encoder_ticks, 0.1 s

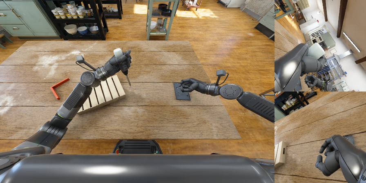R joints 10 80 -27 117 103 -26 46, 415 -249 868, -2 86 -51, 95 -14 -28, 0, tips 18 36 106, 19 58 108, 6 44 73, -10 41 66, -21 39 60. L joints 27 32 -28 115 117 -26 34, 437 19 1063, -23 -92 31, -97 23 -4, 0, tips 36 -65 102, 20 -35 71, 5 -34 71, -9 -29 68, -21 -28 66. Torso joints 248. Base. Head 0 53. Camera 103 -1 1323, 53 0 -85, 0 -100 0
2163,2963,1745,3375,3217,1757,2575,0,18,36,106,19,58,108,6,44,73,-10,41,66,-21,39,60,2355,2412,1728,3351,3375,1757,2436,0,36,-65,102,20,-35,71,5,-34,71,-9,-29,68,-21,-28,66,248,0,0,2048,2049,2655

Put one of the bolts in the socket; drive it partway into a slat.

2224,2972,1707,3385,3001,1694,2773,2,18,34,106,18,60,108,6,44,74,-10,41,65,-21,39,60,2359,2414,1814,3250,3472,1596,2332,0,34,-72,98,21,-45,54,5,-44,54,-11,-42,49,-23,-40,45,249,0,0,2048,2049,2655
